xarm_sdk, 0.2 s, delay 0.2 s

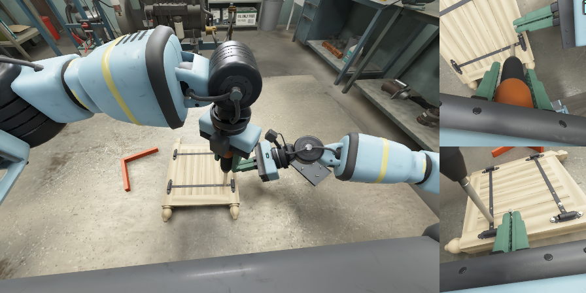R 452 -77 825, 8 90 -44, 100 -9 0, 2. L 412 -41 937, 0 1 -100, -61 -79 -1, 37. Base. Head -5 52. Camera 203 -6 1257, 62 -5 -79, -9 -100 0
right.set_servo_cartesian([452.3, -77.4, 825.0, 179.9, -64.2, 85.0])
right.set_gripper_position(12)
left.set_servo_cartesian([411.5, -41.4, 937.4, -179.6, 0.3, -37.6])
left.set_gripper_position(290)
base.move(0.0, 0.0, 0.0)
head.move(-5.0, 51.9)

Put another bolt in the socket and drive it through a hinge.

right.set_servo_cartesian([453.5, -56.3, 805.5, 180.3, -64.0, 84.4])
right.set_gripper_position(1)
left.set_servo_cartesian([411.9, -41.6, 928.5, -179.8, 0.2, -37.6])
left.set_gripper_position(0)
base.move(0.0, 0.2, 0.0)
